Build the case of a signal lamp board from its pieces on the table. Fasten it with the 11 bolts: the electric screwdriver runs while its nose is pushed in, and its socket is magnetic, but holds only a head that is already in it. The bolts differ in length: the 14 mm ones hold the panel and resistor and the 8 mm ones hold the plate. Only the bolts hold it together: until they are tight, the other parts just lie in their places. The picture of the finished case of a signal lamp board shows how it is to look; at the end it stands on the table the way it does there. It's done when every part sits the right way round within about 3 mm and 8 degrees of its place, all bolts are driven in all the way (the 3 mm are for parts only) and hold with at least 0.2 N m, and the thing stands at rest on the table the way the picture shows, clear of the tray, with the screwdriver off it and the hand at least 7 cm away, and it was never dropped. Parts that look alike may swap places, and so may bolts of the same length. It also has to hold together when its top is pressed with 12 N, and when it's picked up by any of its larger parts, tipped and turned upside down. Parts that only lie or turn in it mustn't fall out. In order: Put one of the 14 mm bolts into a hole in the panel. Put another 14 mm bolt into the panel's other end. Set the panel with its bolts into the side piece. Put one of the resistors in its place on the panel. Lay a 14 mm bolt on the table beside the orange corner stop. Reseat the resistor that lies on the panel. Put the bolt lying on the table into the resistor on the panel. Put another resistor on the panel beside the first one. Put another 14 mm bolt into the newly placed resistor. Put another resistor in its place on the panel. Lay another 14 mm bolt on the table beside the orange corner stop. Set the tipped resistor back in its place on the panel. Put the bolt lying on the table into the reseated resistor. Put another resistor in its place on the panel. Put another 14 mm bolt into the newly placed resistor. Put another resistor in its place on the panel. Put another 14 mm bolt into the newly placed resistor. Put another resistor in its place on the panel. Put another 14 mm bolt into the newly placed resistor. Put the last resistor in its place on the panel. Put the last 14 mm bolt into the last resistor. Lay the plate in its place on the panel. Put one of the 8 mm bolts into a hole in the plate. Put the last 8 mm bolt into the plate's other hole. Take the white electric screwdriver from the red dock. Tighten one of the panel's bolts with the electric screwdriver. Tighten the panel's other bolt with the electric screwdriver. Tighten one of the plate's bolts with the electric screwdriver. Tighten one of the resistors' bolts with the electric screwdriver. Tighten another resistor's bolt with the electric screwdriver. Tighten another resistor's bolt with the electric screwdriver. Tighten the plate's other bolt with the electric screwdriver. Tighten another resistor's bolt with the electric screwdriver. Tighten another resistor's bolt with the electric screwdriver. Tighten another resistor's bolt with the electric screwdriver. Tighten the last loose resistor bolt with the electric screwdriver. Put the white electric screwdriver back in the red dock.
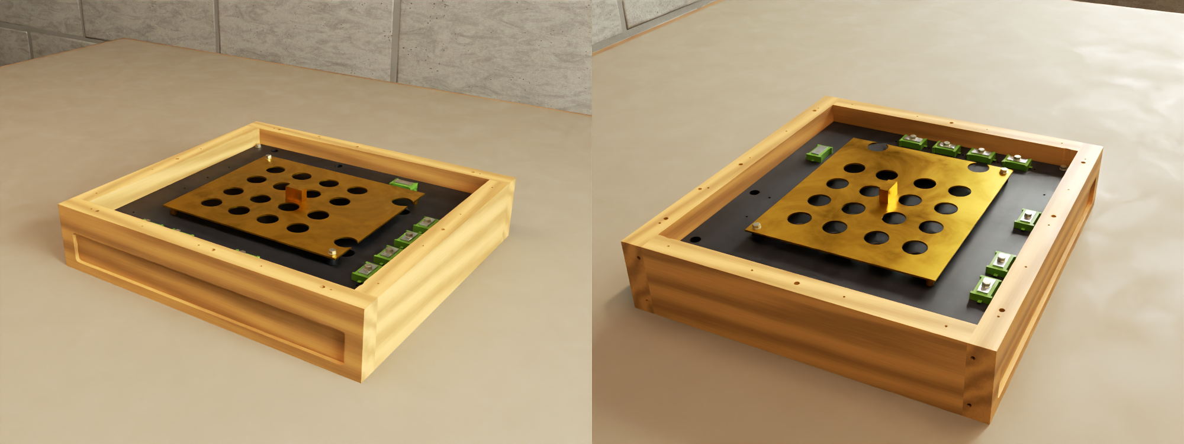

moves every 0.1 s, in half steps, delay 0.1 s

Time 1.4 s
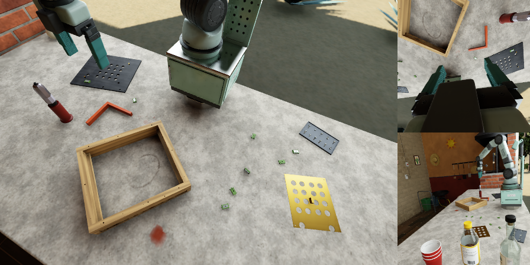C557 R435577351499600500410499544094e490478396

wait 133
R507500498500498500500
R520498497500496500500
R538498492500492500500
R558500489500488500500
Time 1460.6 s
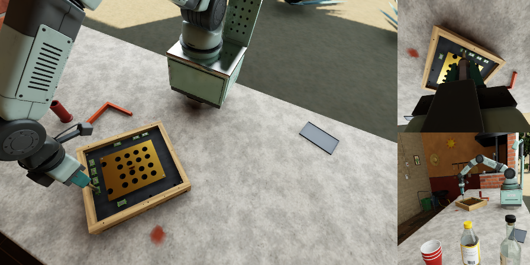C557 R430622287500600500411500546029e467520345

hold
hold
hold
hold
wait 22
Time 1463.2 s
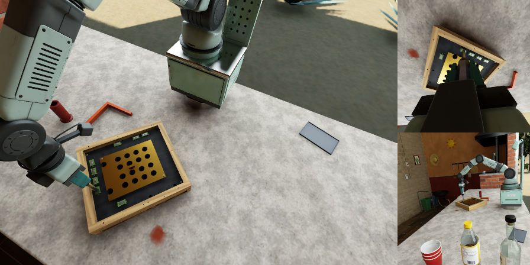C557 R430622287500600500412500547029e467521345

hold
hold
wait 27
R501504501
R501498501
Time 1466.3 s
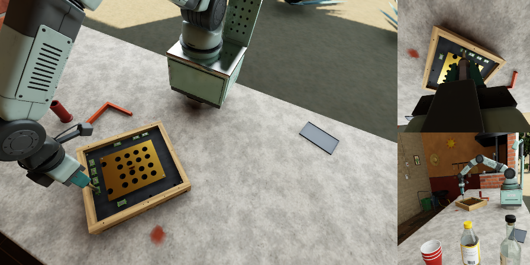C557 R430622287500600500412500547029e467521345

R500492500
R499486501
R497468503
R494446506
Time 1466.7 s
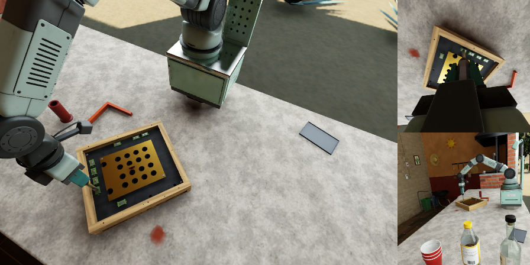C557 R430620287500600500412500547029e468519346

R482438522
R468438544500498500500
R454448562500496500500
R446460573
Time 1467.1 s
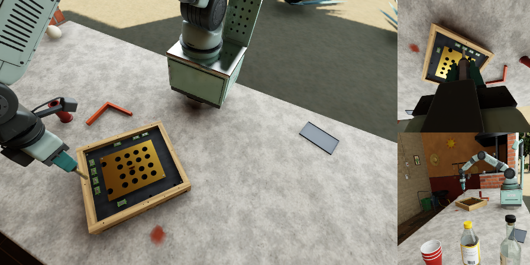C557 R425607294499600500411500546029e468512352

R441470579500496500500
R438476579
R436480580500496500500
R438484579
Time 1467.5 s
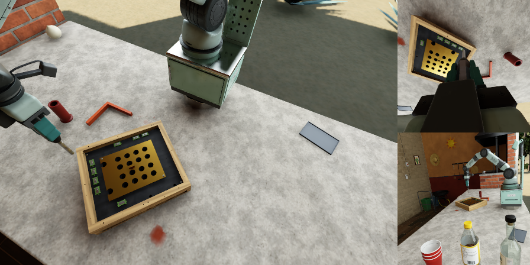C557 R412601311499600500410500544029e463505363

R438488582500498500500
R439492580500496500500
R436494583
R436496580500496500500
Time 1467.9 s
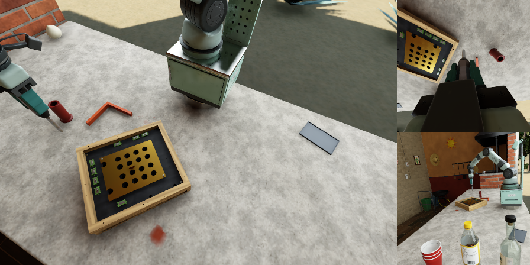C557 R398599329500600499409500541029e457503372

R436500583
R439506580501496501500
R438510582
R438510582500496500500
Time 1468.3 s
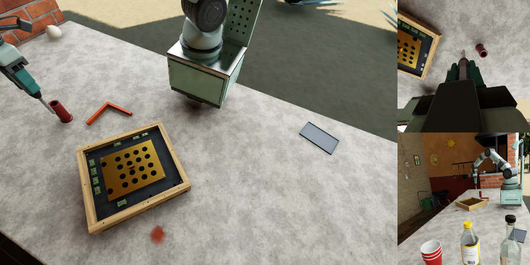C557 R385600347499600500408499538029e450504381

R443514573
R453520560499498501500
R467522543
R482518524
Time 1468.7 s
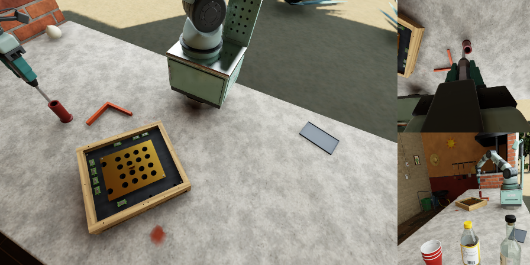C557 R373604363499600499407499537029e443509388

R492510509
R496504504
hold
R500500500
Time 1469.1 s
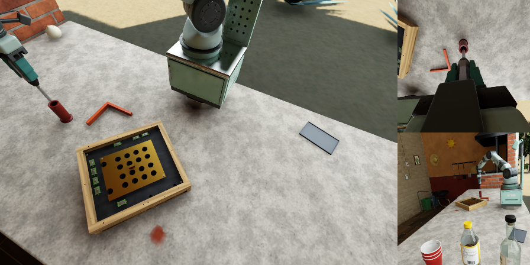C557 R371606365499600499407499537029e441511389

hold
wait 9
R500500500
R499508499
R499516499
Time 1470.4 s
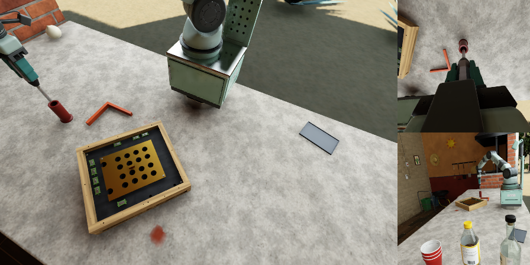C557 R371607365499600499407499537029e441511389

R500524497
R501534499
R501544499
R500550500
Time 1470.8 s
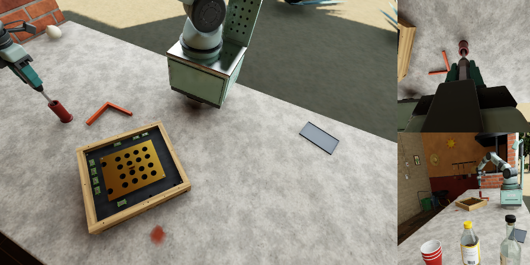C557 R371613364499600499407499537029e439513388

R500552500
R500550500
R500540500
R500528500
